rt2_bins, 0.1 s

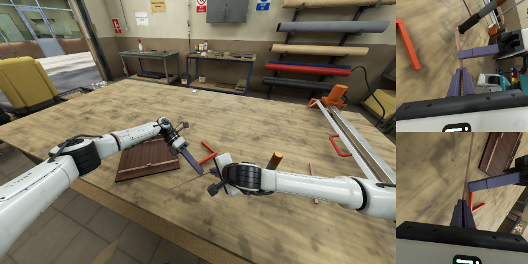R 510 19 841, 54 35 -76, 60 47 64, 3. L 494 76 847, -36 -73 -58, -55 -34 76, 7. Base. Camera 154 17 1339, 77 15 -62, 20 -98 0

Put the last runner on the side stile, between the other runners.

0 128 128 128 128 128 128 196 128 128 128 128 128 128 255 128 128 128
